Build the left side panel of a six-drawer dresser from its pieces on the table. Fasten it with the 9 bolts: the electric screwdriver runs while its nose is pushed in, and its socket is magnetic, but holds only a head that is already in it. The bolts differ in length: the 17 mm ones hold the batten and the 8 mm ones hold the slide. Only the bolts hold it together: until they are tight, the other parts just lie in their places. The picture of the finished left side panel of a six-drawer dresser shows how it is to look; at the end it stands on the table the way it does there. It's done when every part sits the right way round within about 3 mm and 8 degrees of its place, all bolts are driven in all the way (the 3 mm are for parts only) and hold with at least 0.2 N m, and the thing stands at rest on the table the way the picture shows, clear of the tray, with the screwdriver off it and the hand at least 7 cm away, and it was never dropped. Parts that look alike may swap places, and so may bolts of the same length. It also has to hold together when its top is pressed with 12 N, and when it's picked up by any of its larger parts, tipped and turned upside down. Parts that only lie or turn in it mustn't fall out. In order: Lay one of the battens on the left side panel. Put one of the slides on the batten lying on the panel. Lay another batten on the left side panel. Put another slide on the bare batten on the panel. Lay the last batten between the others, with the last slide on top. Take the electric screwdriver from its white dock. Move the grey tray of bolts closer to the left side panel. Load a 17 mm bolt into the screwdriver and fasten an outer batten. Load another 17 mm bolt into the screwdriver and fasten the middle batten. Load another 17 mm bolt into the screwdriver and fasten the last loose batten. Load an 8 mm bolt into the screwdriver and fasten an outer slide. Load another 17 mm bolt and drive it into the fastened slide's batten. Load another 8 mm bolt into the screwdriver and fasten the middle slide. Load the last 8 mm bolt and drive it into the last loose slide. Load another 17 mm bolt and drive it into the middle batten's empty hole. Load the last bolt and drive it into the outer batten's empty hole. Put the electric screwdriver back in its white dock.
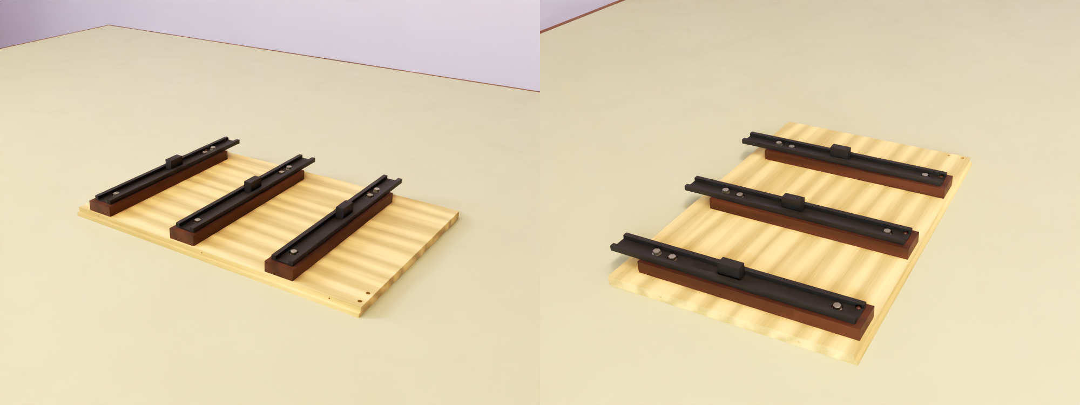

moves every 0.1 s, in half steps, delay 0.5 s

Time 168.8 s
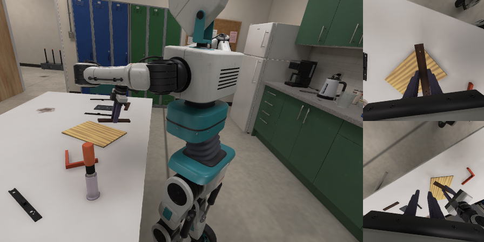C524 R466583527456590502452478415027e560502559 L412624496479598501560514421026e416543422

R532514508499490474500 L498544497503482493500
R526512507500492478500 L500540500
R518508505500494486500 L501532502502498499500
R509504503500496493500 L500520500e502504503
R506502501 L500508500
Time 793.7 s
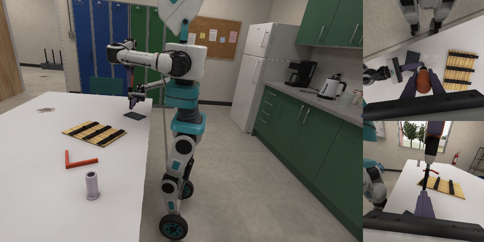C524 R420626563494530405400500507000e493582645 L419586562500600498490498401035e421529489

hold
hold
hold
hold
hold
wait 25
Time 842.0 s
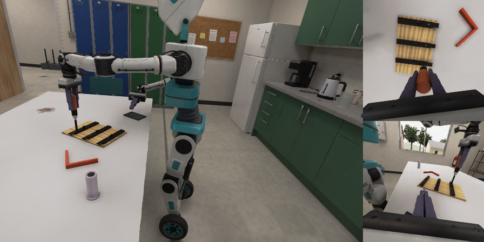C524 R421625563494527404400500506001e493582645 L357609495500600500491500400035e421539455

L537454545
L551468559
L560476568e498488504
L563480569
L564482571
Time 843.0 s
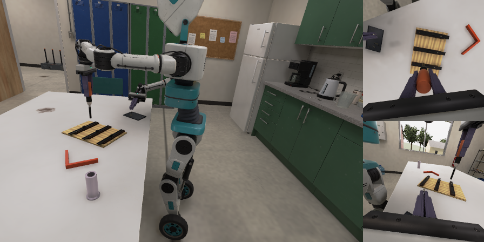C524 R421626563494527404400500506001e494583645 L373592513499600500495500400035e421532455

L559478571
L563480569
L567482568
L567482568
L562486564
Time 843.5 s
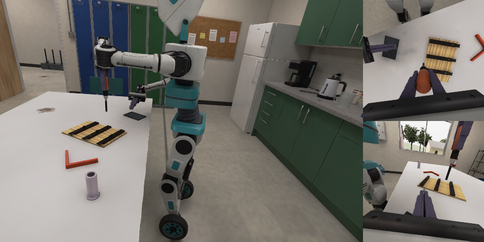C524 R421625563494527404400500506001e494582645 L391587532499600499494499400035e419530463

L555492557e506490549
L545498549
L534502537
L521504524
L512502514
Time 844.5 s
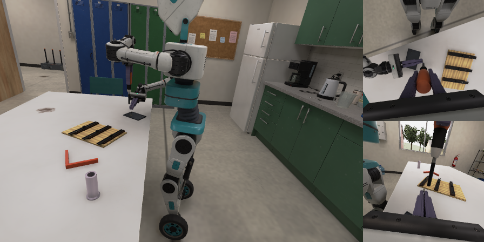C524 R421626563494527404400500506001e493582645 L417582562500600499494499400035e421526488

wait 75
L504500499
L511504498
L511510498
L509512499
L507512500
L504508499
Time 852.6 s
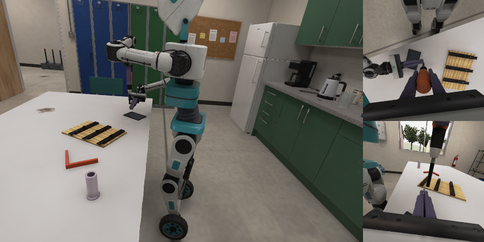C524 R421626563494527404400500506001e493582645 L418582562500600499494499400035e421527489

L503502498
R500498500 L502500499
hold
hold
hold
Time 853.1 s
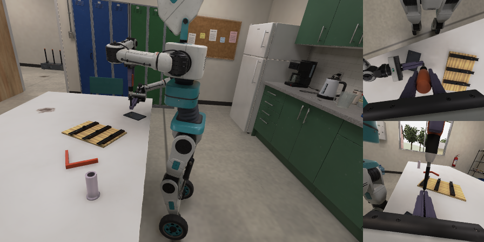C524 R421626563494527404400500506001e493582645 L420585562500600500494500400035e421528489

hold
hold
hold
R500498500497502499500
hold
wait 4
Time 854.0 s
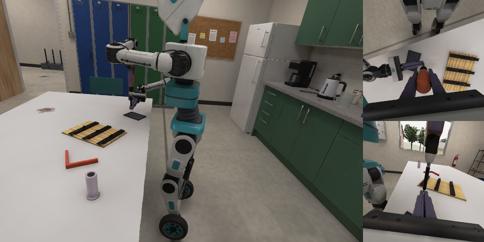C524 R421626563494527404400500506001e493582645 L421586562499600500494500400035e421529488

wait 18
L502500499500490500500
L502500499500472500500
L500502500500460500500
L501502502499456498500
L500500500499478498500
R499500503 L502498499500520500500e501494497
Re498498501 L502500499500536500500
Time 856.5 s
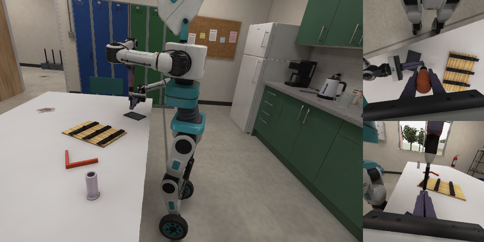C524 R421626563493527404400500507001e494582645 L421586562499600500497500400035e421529488

L502500499499522498500
L502500499
hold
hold
hold
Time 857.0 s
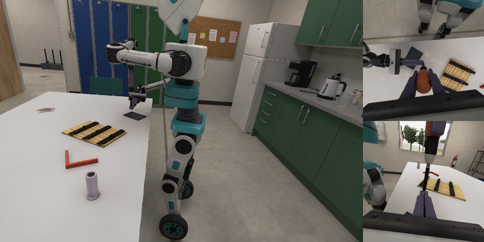C524 R421626563493526404400500507001e494583645 L421586562499600500515500401035e421529488

hold
hold
hold
hold
hold
hold
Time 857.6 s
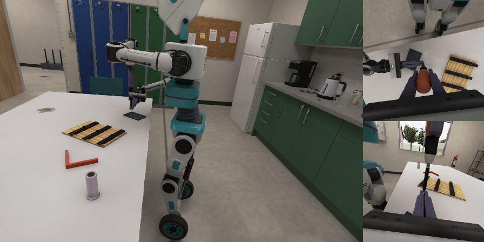C524 R421626563493527404400500507001e494582645 L421586562499600500505500400035e421527488

hold
hold
hold
hold
hold
hold
hold
hold
hold
hold
hold
hold
hold
hold
hold
hold
hold
hold
R500498500
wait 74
R500500500500500500514
R500500500500500500512
hold
hold
R501500502
R502500506 L499498496
R502498511 L497498485
R503496519502498496500 L495502467
R503496527507496488500 L492504448
R503500529515494476500 L486508428
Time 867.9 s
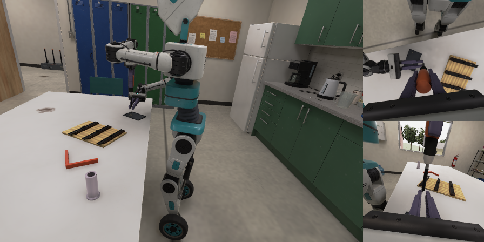C524 R421625563493527404400500507013e494582645 L421586562500600499505499400035e421528488

R504506524524494465500 L480510412
R501510519533496456500 L479512406
R501512519538498453500 L479514406
R499514520542502455500 L479512403
R496516519547506459500 L478512402
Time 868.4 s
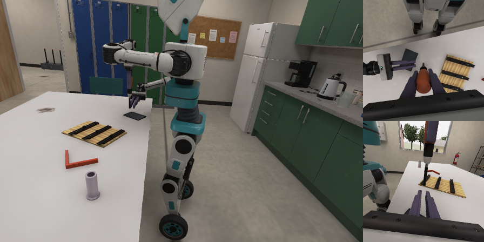C524 R421625568497530405400506505013e493580647 L420587553499600500505500400035e419529481

R496518519551512464500 L477510405
R494518523552516470500 L478510409
R492518524552522477500 L479510411
R489518524553526482503 L480510408e539498421
R489518524552530487500 L483510406
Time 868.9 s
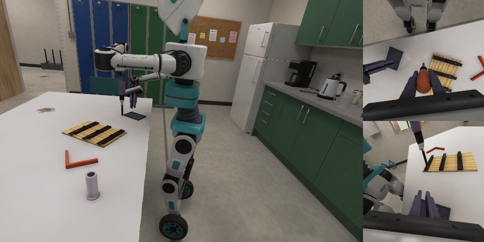C524 R421628573516558420411543513013e481570648 L414591527500600500505500400035e420533456

R488520522552532495500 L486512406
R488520522552536502500 L484512407
R487520523549538506496 L482514408
R488522522544538512500 L482514416
R492524520536536514500 L484516429
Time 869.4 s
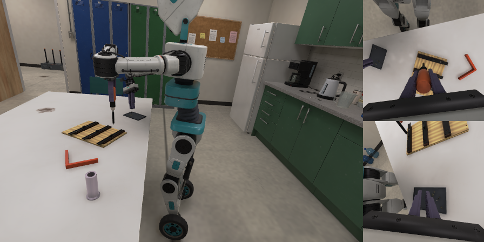C524 R418633580520588456430544557013e470560646 L408595499500600500505500400035e432535428

R494526516525526512506 L489520454
R495526511516516506500 L496524479
R499522506 L499520491
R499516503 L499512496
R500508500 L502504499
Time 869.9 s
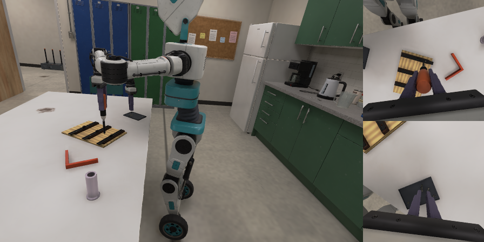C524 R415639585505599490452512587014e465557643 L404599477500600500505500400035e443536415

hold
hold
hold
hold
hold
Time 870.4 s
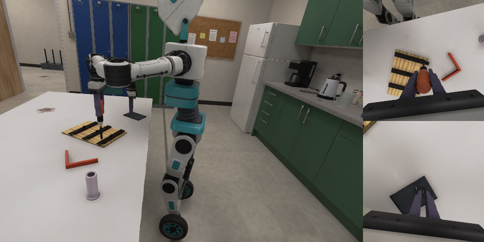C524 R414644587501600500461501592012e464559641 L403604473500600500505500400035e447537412

L500498500501500502500
hold
hold
hold
hold
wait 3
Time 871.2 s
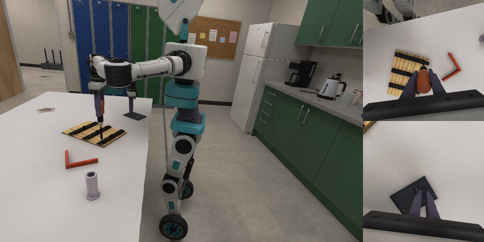C524 R414644587501600499461501592012e464559641 L403605473499600500505500400035e448537411

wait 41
R492504496
R479508490
R480512492
R491512497
R498512501
R499510503
R500508500
R502504499501500502487
hold
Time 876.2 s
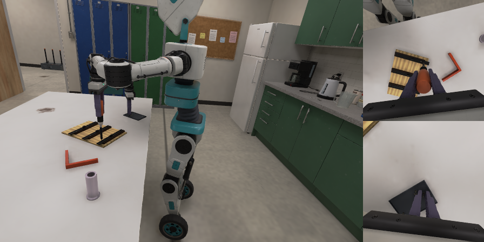C524 R411646586501600499460501592012e462560638 L403605472499600500505500400035e448537411

hold
hold
R500502500
hold
hold
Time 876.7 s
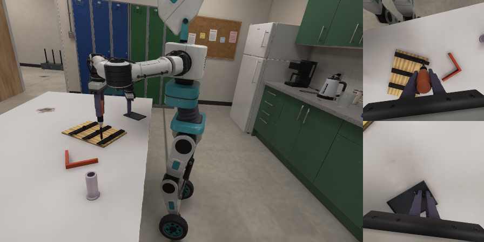C524 R411648586500600500461500592012e462561638 L403604473499600500505500400035e448537411

R501496502
R503488501
R516486499
R538490499
R551498497
R550502496
R536508496499500498500
R516516499499500498515
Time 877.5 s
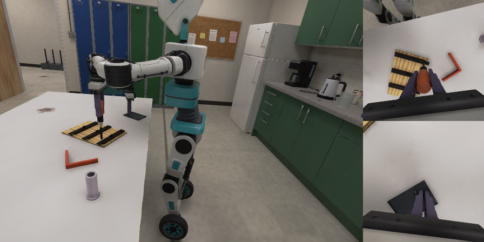C524 R411647586500600500460500592006e462560638 L403605473499600500505500400035e448537411

R506514501499500498506
R500506500500500500500
R500502500
hold
R500498500
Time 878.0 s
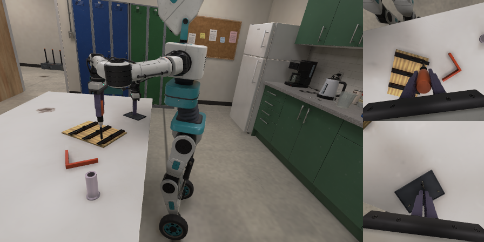C524 R422647585500600500461500592006e467561643 L403604473499600500505500400035e448537411

R502494499
R506484501
R513476506500498500503
R516482506500498500503
R515494504500498500503
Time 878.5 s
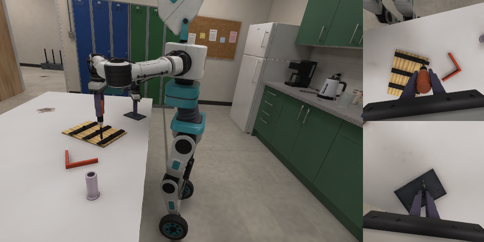C524 R423648585500600500461500592012e467561643 L403605473499600500505500400035e448537411

R509502503500498500503
R504502502500500500495
hold
hold
R500500500500500500505
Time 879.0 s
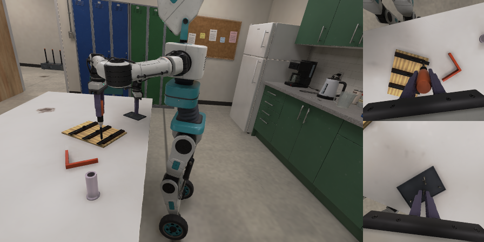C524 R425644586500600500460500591015e468560645 L403604473499600500505500400035e448537411

hold
hold
hold
hold
hold
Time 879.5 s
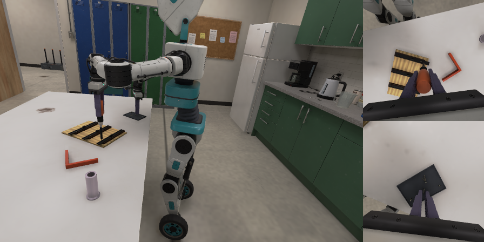C524 R426645586500600500459500591010e469560646 L403605473499600500505500400035e448537411

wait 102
R500504500 L503500501
R501508502 L507502500
R503512501 L509506499
R501512502 L506506501
R500512500 L503506501
R500512500 L500504500
R500508500 L500504500
hold
L502500499
hold
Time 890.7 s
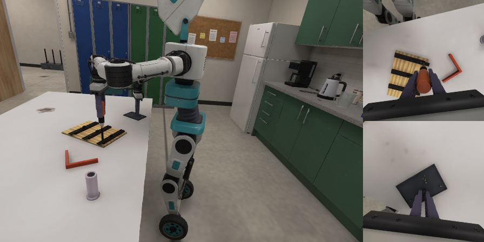C524 R426647586500600500459500591010e469560645 L404606473499600500505500400035e448538411

hold
hold
hold
hold
hold
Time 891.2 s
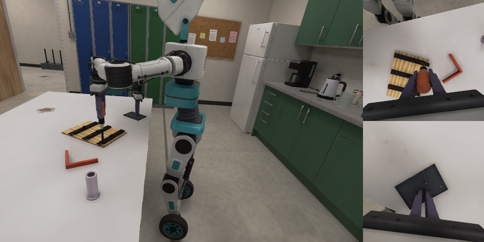C524 R426648586500600500459500591010e469561645 L405607473499600500505500400035e448538411

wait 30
R500504500500500500490
L500502500
L500504500
R499504503 L500508500
L500510500
L500510500
L502510499
L502510499
L502510499499500498500
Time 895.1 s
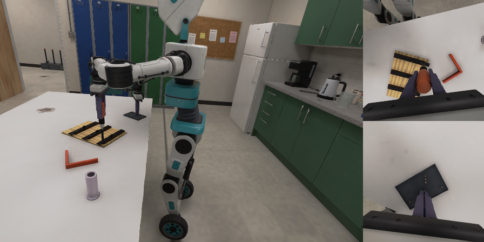C524 R426648586500600500459500591001e469561645 L405607472499600500505500400035e448538411

hold
hold
hold
hold
hold
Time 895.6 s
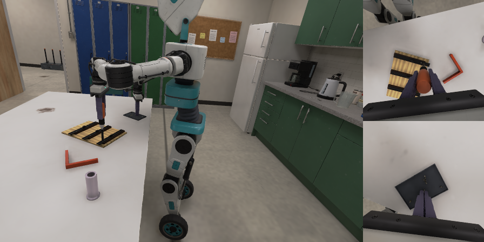C524 R426648586500600499459501591001e469561645 L405608473499600500505501400035e448539411

hold
hold
hold
hold
hold
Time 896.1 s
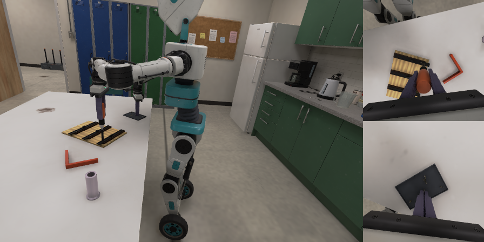C524 R426648586500600499459501591001e469561645 L404608473499600500505500400035e448539411

hold
hold
hold
hold
hold
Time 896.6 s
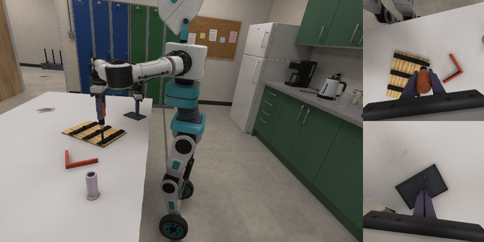C524 R426648586500600499459501591001e469561645 L404608473499600500505501400035e448539411

hold
hold
hold
hold
hold
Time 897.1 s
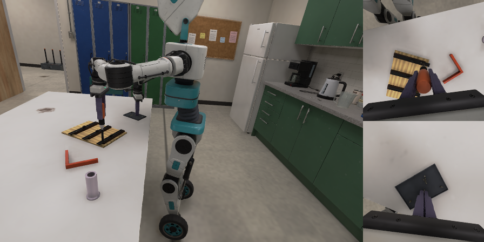C524 R426648586500600499459501591001e469561645 L404608473499600500505501400035e448539411

hold
hold
hold
hold
hold
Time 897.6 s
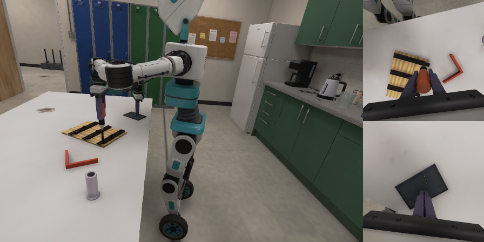C524 R426648586500600499459501591001e469561645 L404609473499600500505501400035e448539411

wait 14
R499502503
R499494503 L502510499e498496501
R498484504500498500500 L502512499
R498472497494492494500 L502512499
R499466491488484489500 L502514499
R502468484478472481500
R502472477466462474500
R503474472457458476500
R502474470451458480500
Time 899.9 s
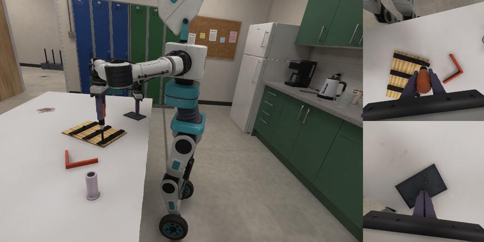C524 R426646586500600499458501591001e469560646 L404609473499600500506500400035e448538411

R502476470446460488500
R499478469442464495500
R496480469439470502500
R496480469439476509500
R495480470439482517500
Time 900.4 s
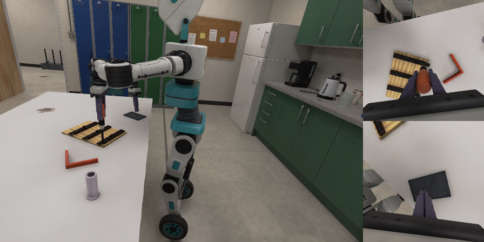C524 R427638582521595478438530573001e468558645 L404609473499600500506500400035e448538411

R491482472439488524500
R490484473441496530500
R488486472442502536500
R487488473448510542500
R486488476452516544500
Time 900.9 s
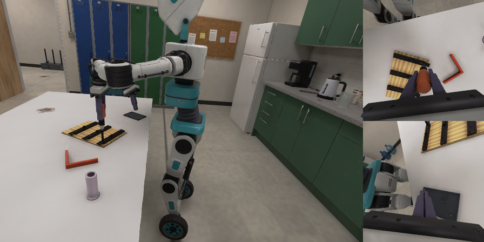C524 R427631573536569437422559520001e470567642 L404609473499600500506500400035e448538411

R484490479457520548500
R483494482464522548500
R487496487476520535500
R492496491485516524500
R494498494
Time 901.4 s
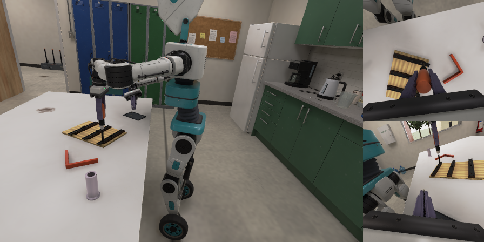C524 R424627566521539411407537494001e479576642 L404609473499600500506500400035e448538411

R496500498498502504500
R499500498
hold
hold
hold
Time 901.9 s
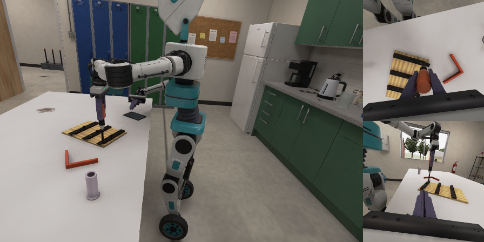C524 R421625562494514401400501506001e492586640 L404609473499600500506500400035e448538411

hold
hold
hold
hold
hold
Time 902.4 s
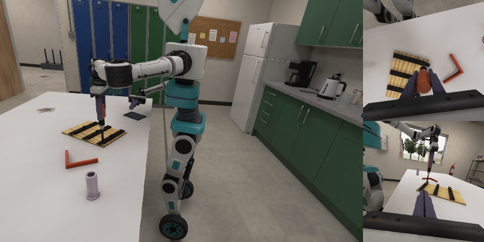C524 R421625562493513401400499507001e493586640 L404609473499600500506500400035e448538411

hold
hold
hold
hold
hold
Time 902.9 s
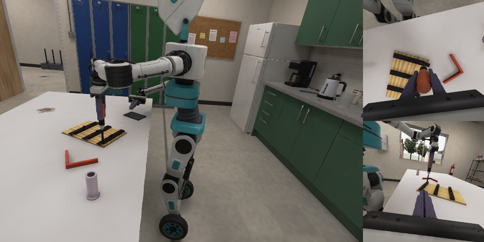C524 R421625562493513401400499507001e493586640 L404609473499600500506500400035e448538411

hold
hold
hold
hold
hold
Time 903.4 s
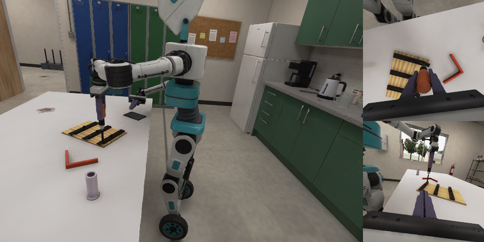C524 R421625562493513401400499507001e493586640 L404609473499600500506500400035e448538411

hold
hold
hold
hold
hold
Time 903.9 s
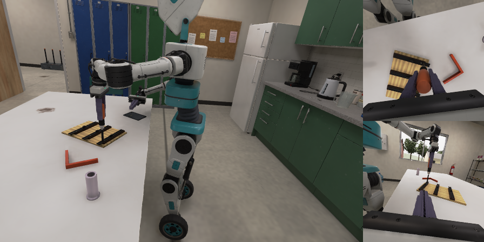C524 R421625562493513401400499507001e493586640 L404609473499600500506500400035e448538411

hold
hold
hold
hold
hold
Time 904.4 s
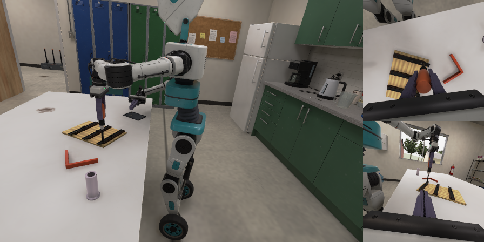C524 R421625562493513401400499507001e493586640 L404609473499600500506500400035e448538411

hold
L502508499
L502506499499498498500
L502502499500494500500
L502494499500494500500
